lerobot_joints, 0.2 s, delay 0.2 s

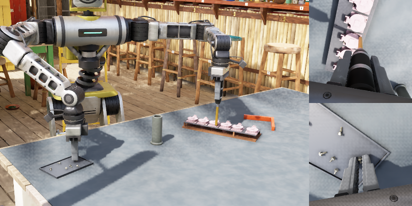R joints 93 27 -126 84 -83 56 159, 480 -161 23, 0 0 -100, -97 26 0, 8. L joints 84 81 -87 100 -91 88 -116, 395 438 162, 0 0 -100, 71 -71 0, 30. Torso joints 393. Base. Camera 1734 -404 589, -88 37 -29, 38 92 2
{"right_j1.pos": 93.2, "right_j2.pos": 27.1, "right_j3.pos": -125.9, "right_j4.pos": 84.2, "right_j5.pos": -82.5, "right_j6.pos": 56.2, "right_j7.pos": 158.9, "right_grip.pos": 8, "left_j1.pos": 84.3, "left_j2.pos": 81.0, "left_j3.pos": -86.6, "left_j4.pos": 100.2, "left_j5.pos": -91.4, "left_j6.pos": 87.7, "left_j7.pos": -116.0, "left_grip.pos": 27, "t1.pos": 393.4, "forward.pos": 0.0, "left.pos": 0.0, "turn_left.pos": 0.0}

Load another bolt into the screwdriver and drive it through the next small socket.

{"right_j1.pos": 94.8, "right_j2.pos": 26.4, "right_j3.pos": -125.0, "right_j4.pos": 84.9, "right_j5.pos": -81.6, "right_j6.pos": 57.9, "right_j7.pos": 159.7, "right_grip.pos": 8, "left_j1.pos": 84.4, "left_j2.pos": 80.9, "left_j3.pos": -86.6, "left_j4.pos": 100.1, "left_j5.pos": -91.3, "left_j6.pos": 88.0, "left_j7.pos": -115.9, "left_grip.pos": 0, "t1.pos": 393.5, "forward.pos": -0.2, "left.pos": 0.0, "turn_left.pos": 0.0}
